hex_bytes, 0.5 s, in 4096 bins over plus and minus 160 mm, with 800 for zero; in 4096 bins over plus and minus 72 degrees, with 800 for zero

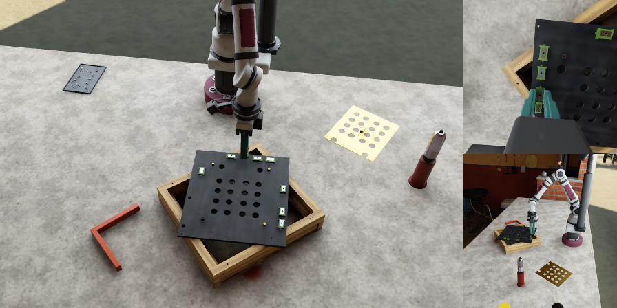R 35 870 815, -1 100 0, -12 0 -99, 12. Camera 966, 0 73 68, 100 0 0

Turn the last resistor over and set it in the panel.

80D7FF884800800800FFF
